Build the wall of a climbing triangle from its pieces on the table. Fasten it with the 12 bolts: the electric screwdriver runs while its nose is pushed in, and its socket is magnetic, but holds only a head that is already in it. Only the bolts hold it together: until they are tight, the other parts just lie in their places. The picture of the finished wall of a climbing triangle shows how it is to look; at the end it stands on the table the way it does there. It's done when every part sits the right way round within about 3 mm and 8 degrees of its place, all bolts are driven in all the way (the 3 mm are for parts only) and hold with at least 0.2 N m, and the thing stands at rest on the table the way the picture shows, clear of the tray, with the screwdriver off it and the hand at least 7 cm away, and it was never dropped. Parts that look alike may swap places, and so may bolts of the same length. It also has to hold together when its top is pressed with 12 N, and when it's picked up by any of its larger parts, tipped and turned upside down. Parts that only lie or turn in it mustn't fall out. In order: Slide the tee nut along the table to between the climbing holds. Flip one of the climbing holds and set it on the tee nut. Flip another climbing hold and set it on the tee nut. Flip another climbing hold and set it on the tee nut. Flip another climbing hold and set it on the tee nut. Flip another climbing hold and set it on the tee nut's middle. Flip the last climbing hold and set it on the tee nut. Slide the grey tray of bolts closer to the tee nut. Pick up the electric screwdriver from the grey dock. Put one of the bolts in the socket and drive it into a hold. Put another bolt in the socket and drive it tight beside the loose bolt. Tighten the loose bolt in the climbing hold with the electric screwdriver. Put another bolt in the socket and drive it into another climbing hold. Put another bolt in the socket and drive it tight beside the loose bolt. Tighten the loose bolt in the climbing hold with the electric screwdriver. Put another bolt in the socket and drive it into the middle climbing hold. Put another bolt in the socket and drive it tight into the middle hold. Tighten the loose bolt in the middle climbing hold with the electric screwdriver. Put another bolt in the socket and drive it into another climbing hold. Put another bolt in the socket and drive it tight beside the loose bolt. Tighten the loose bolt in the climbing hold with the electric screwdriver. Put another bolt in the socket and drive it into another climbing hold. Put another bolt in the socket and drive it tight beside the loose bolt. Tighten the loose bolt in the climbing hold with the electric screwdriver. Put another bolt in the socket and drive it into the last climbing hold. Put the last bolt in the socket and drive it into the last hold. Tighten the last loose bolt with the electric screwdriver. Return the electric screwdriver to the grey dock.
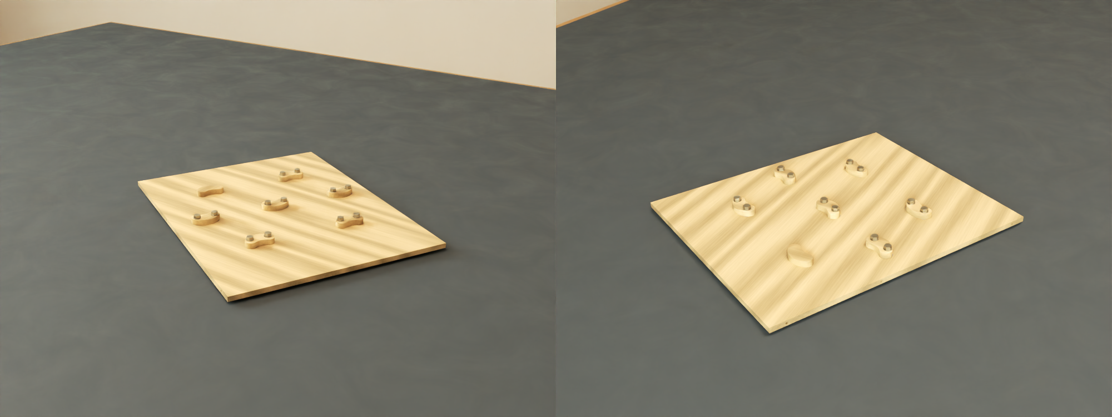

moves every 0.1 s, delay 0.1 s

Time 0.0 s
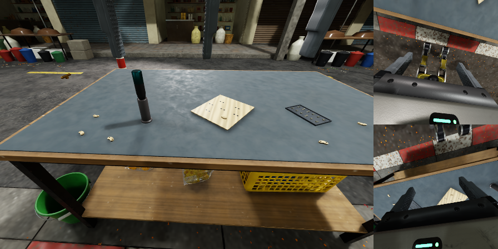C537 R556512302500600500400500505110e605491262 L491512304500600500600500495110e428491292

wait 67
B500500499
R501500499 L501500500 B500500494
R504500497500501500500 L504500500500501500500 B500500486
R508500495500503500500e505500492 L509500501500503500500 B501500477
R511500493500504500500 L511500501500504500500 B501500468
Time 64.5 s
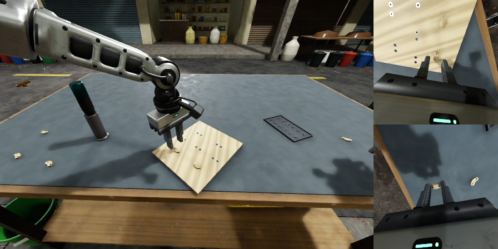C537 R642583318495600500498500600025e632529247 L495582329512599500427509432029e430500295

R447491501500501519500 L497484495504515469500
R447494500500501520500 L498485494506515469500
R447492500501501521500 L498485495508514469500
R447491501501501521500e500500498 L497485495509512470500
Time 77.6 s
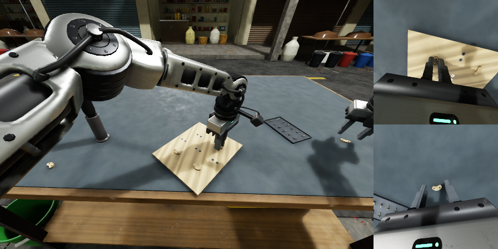C538 R648586348515597521582500443042e619525267 L528590336500600499431500428013e469512302

hold
hold
hold
hold
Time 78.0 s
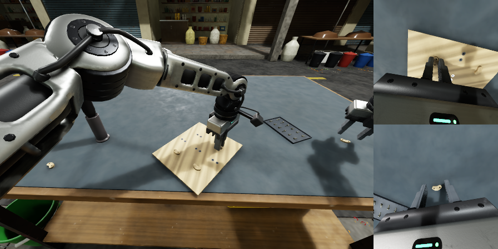C538 R648586348515597521582500443042e619525267 L528590336500600499431500428013e469513302

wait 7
L500500500500500500515
L500500500500500500511
hold
hold
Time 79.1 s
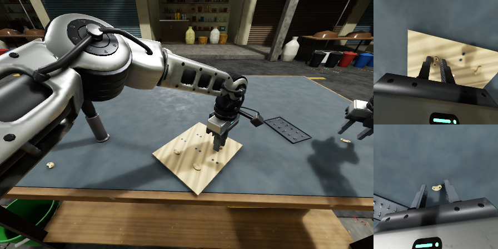C538 R648586348515597521582500443042e619525267 L528590336500600499431500428024e469512302

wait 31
R500501500
R500504501
R500505501
R499505500
R499505499
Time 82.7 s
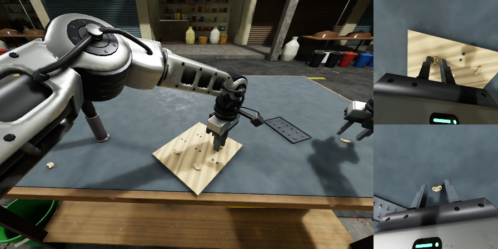C538 R648587348515597521582500443042e619525268 L528590336500600499431500428024e469513302

R500506499
R500506500
R500505500
R500505500
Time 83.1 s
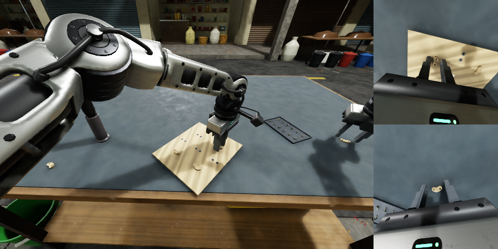C538 R648590348515597521582500443042e619526268 L528590336500600499431500428024e469513302

R500505500
R500505500
R500505500
R500505500
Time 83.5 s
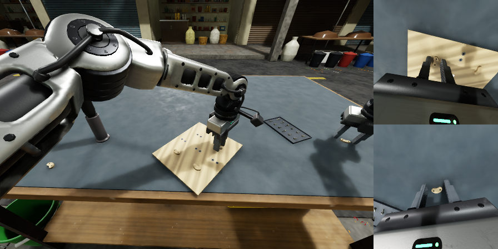C538 R648591348515597521582500443042e619527268 L528590336500600499431500428024e469513302

hold
R500501500
hold
hold
hold
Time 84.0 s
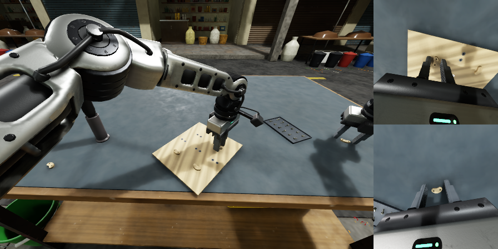C538 R648591348515597521582500443042e619527268 L528590336500600499431500428024e469513302

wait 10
R500501500500500500460
R500501500500500500460
R500501500500500500463
hold
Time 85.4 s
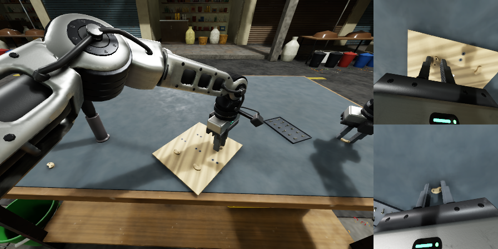C538 R648591348515597521582500443025e619527268 L528590336500600499431500428024e469513302

R500500500 L500499500
R500496500 L500496500
R500490500 L500490500e496498501
R498480499500499500500 L498481499500501498500
R492473499499496502500 L495476498500503495505e479489502
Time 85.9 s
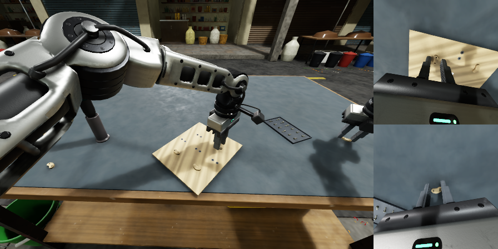C538 R648589348515597521582500443025e619526268 L528587336500600499431500428024e468512302

R476475496498488508500 L486476496500507486500
R459481493498480514500 L478480495501512476500
R449486491499475517500 L473482493503515470497
R445490489500473518500 L472485490504516469500
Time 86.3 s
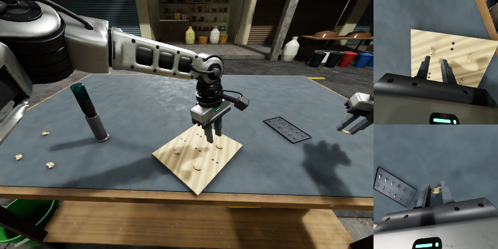C538 R635579346497598520592511462025e620523265 L521577334525597499424520438027e449507304

R444493488502472519500 L472486490506515469500
R444493488505472520500 L472485490507514468500
R444492489508473521500e505506491 L471484491509513468500
R443491489510474521500 L470483492511512469500
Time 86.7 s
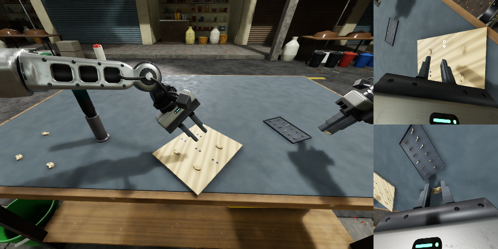C538 R611575341463591517593538502025e623525260 L509570330566575498431560458026e413516299

R444490489512476521500 L469483491512511469500
R446490489514477521500 L469484491513509468500
R447489489516478521500 L470484491514507468500
R447489490518480521500 L473483492514505469500
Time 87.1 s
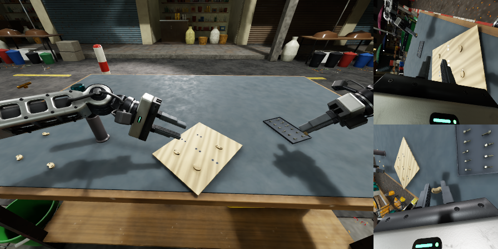C538 R588571336432572513570558541025e625529257 L496563326593538497463591481026e390538285

R447488490519482522500 L486484493513504472500
R447487490521484522500e501509499 L503487494511502476500
R447487489522486522500 L519493497507501486500
R448487488523488522500 L526498499
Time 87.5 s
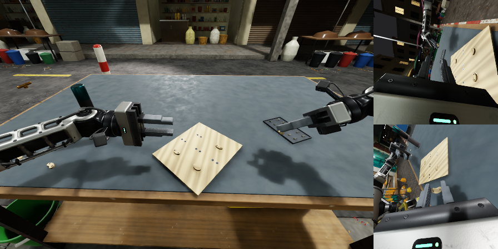C538 R565566331411544509536558573025e626534255 L492557323600502497498600499026e385553274

R448487489524490523500 L523499499500500499500
R448487490525493523500 L515500499
R450487490525495523500 L506500499
R452487490525497522500e491522513 L502500500
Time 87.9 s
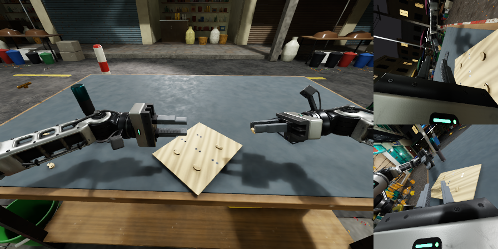C538 R543560327401509506509535593025e625540257 L501557323600500497500600500026e390557279

R452489491523499521500
R452491493520501518500
R457495495514502513500
R463497496508502508500e485518516
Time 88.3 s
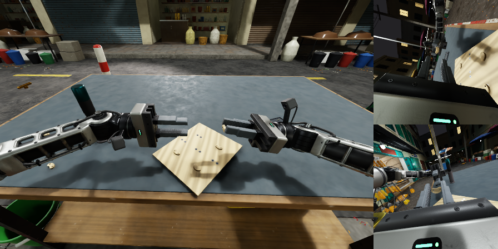C538 R522556323402479503502505600025e619552264 L501557323600500497500600500026e390557279

R467499498504501504500
R468499499
R475499500
R485500500
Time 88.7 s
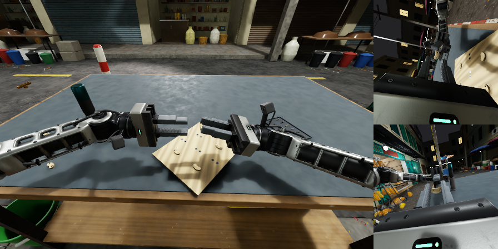C538 R508554322404474503503500600025e613558271 L501557323600500497500600500026e390557279

R493500501
hold
R500500500
hold
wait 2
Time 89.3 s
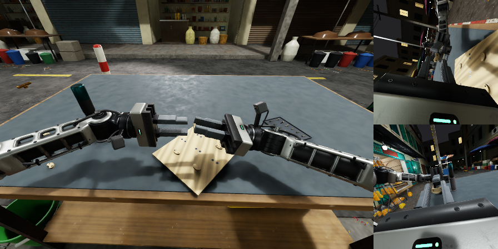C538 R505555322403474503503500600025e611559273 L501557323600500497500600500026e390557279

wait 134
L501500500
L504501499
L507502499
L509502499
L509502499
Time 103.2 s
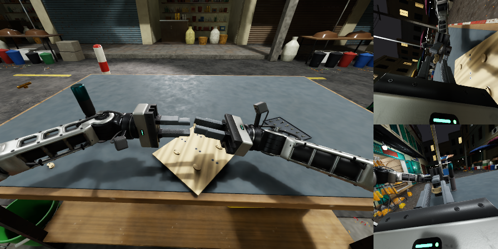C538 R505555322403474503503500600025e611559272 L503557323600500497500600500026e391557280

L508501499
L505501499
hold
hold
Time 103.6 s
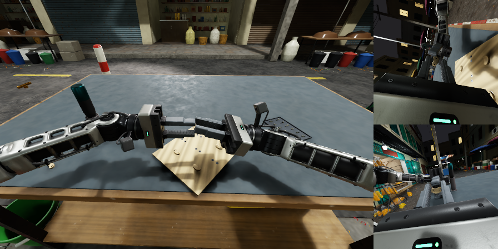C538 R505555322403474503503500600025e611559272 L506558322600500497500600500026e392558281

L500500500500500500474
hold
hold
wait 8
R500499500500500500515
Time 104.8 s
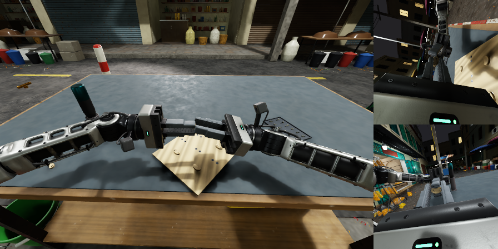C538 R505555322403474503503500600025e611559272 L506558322600500497500600500013e392558281

hold
hold
hold
R501501500
R504501500 L496499500
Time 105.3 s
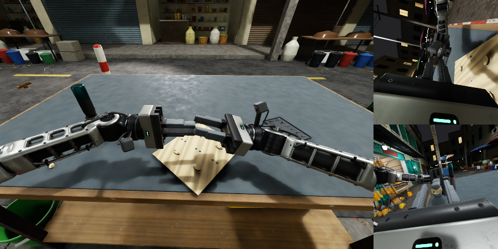C538 R505554322403474503503500600040e611559273 L506558322600500497500600500013e392558281

R509501500 L492500502499500501500
R517500499 L490504506496500508500
R526500498 L491509510493499516500
R535500497e516489483 L500513515489498524500
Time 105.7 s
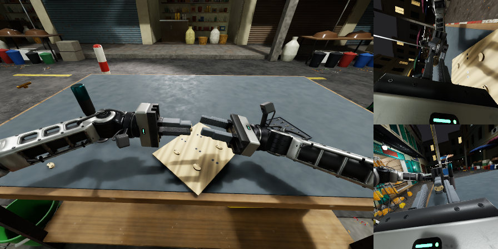C538 R511554322403474503503500600040e613558270 L502559324600508497492600496013e391555281

R541500495 L507516519486497529500
R545500493 L510516520485495532500e525441530
R546501492e516488475 L510516520486492533500
R546502492 L509515520487490534500e542441525
